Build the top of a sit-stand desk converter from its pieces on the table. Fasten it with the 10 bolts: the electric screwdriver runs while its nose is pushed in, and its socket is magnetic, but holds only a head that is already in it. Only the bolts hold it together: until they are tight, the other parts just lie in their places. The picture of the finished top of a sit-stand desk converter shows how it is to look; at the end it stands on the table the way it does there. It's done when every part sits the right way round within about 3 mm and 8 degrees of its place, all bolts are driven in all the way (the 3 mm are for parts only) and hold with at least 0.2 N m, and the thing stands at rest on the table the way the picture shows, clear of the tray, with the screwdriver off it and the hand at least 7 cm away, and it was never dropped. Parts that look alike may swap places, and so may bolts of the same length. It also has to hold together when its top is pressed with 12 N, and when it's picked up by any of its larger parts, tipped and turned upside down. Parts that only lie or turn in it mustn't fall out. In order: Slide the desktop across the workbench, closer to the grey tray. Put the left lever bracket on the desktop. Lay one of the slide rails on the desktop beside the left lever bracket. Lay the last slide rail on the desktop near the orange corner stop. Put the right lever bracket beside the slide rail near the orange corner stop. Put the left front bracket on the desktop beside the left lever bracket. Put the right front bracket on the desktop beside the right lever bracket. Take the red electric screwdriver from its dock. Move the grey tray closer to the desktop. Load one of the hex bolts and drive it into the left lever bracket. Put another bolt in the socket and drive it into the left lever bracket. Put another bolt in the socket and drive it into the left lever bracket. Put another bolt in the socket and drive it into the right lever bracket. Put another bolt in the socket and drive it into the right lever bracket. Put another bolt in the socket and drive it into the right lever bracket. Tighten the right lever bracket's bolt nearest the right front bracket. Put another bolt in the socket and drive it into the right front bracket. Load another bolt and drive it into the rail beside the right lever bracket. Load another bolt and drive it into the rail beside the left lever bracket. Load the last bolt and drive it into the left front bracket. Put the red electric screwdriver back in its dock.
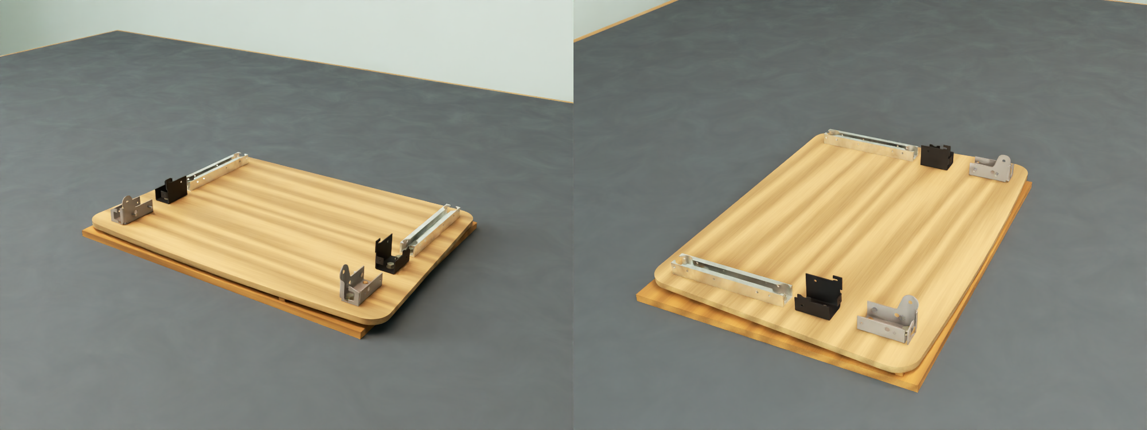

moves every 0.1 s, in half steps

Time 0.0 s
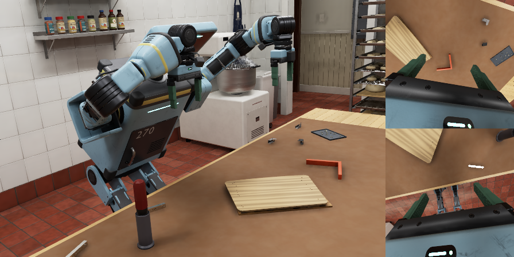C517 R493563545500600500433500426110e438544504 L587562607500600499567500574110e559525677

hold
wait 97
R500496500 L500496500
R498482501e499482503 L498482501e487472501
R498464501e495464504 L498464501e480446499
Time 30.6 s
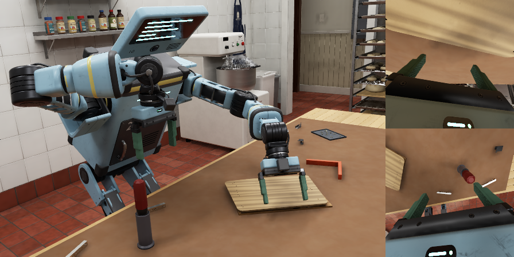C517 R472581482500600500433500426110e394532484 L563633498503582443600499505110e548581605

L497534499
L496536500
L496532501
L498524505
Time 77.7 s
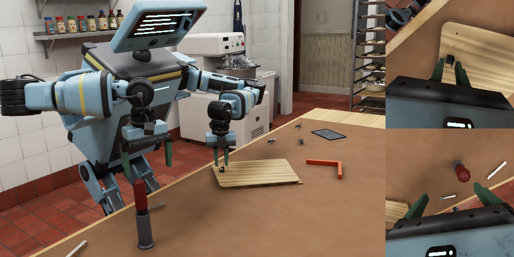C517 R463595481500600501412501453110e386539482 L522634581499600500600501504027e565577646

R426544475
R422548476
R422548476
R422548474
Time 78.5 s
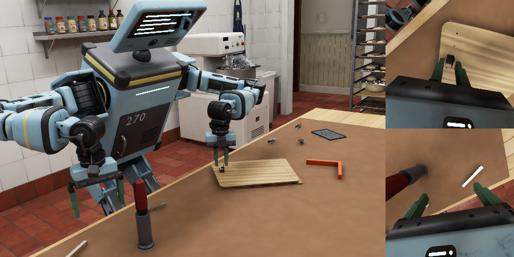C517 R431615470500600501412501452110e355555492 L522634581499600500600501504027e565577646

R422546476
R431540477
R443532481
R459522488
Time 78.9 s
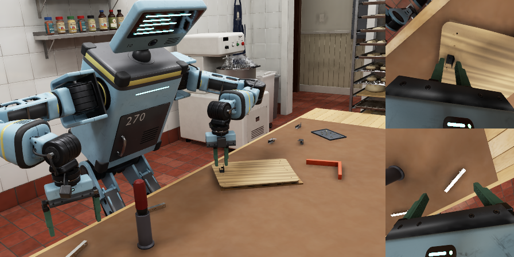C517 R414625465500600501412501453110e345559500 L522634581499600500600501504027e565577646

R473514491e486514514
R488506496
R497502499
hold
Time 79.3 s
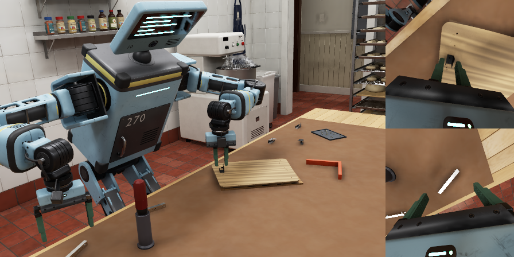C517 R410627464500600501412501453110e343561502 L522634581499600500600501504027e565577645

hold
hold
hold
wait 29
R501500502500504500492
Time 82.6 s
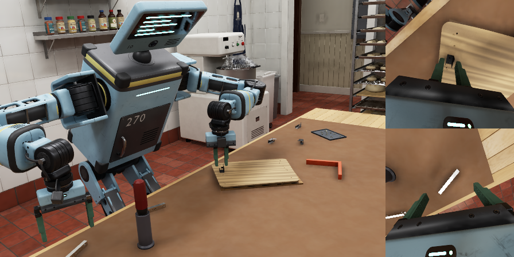C517 R410627464500600501412501453107e343561502 L522634581499600500600501504027e565577645

R501502504500514500500
R505506509500528500478
R509512513500544500500
R511516517500560500462
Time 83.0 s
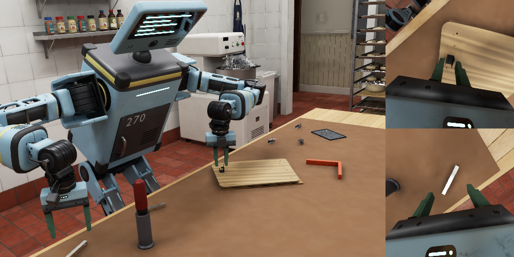C517 R411629466500600501402500478073e344561501 L522634581499600500600501504027e565577645

R512518521500574500500
R512522521500576500465
R511526517500566500500
R509528513500550500488
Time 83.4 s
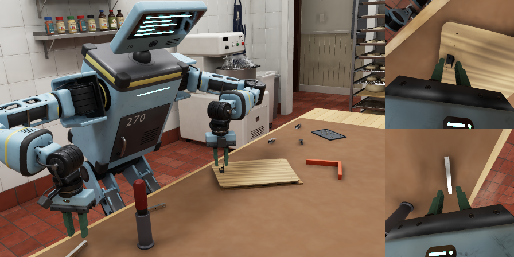C517 R413633470500600500403500526031e345561500 L522634581499600500600501504027e565577645

R506528510500530500500
R502524506500516500500
R501518502
R500510500
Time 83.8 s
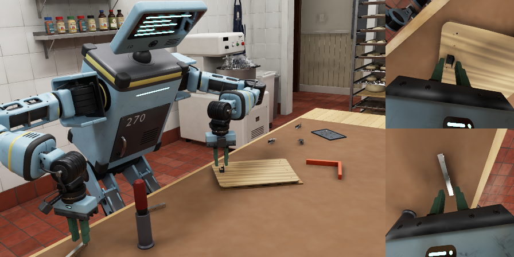C517 R414639471500600500409500540025e346560499 L522634581499600500600501504027e565577645

hold
hold
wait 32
R500502500
R500504500
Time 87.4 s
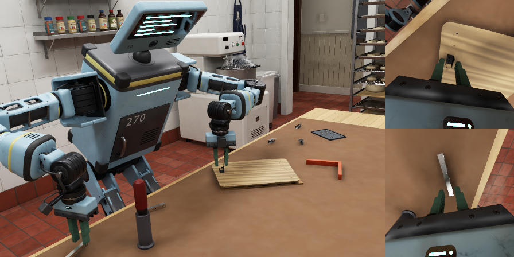C517 R414639471500600500408500540025e346561499 L522634581499600500600501504027e565577645

R498506501
R498512501500498500500
R500516500
R502518499
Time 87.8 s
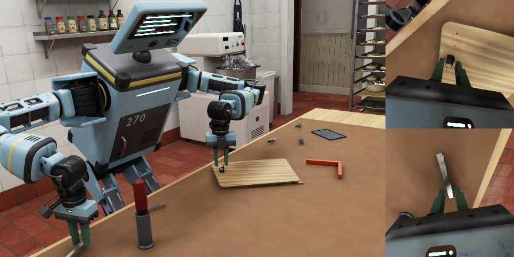C517 R414642471500600500408500539025e347561499 L522634581499600500600501504027e565577645

R500516500
R498510501
R498506501
hold
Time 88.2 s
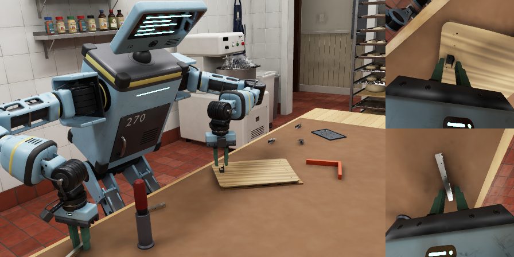C517 R414644472500600500408500539025e347561498 L522634581499600500600501504027e565577645

hold
R502500499500500500475
hold
hold
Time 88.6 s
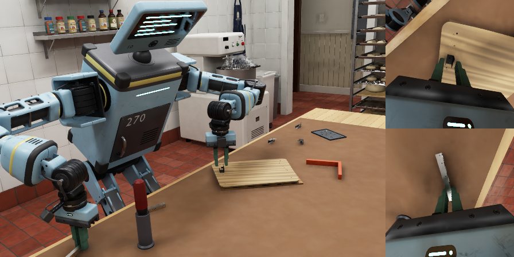C517 R414644471500600500408500539010e347561498 L522634581499600500600501504027e565577645

hold
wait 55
R500496500 L500498500
R500490500 L500494500
R500480500 L499488498499502498500
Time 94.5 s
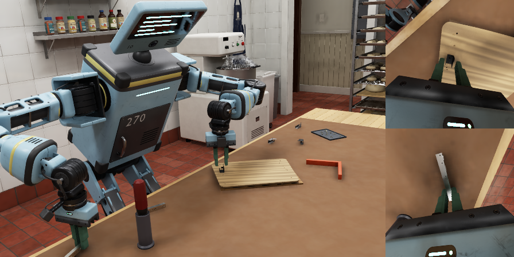C517 R414643471500600500408500539010e347561498 L522633581499600500600501504027e565577645

R500470500 L498482494497504497500
R506460504501502497500 L492474486494510496500
R519454510504504494500 L489466476490518491500e500476477
R536452516506508489500 L484458465487524488500
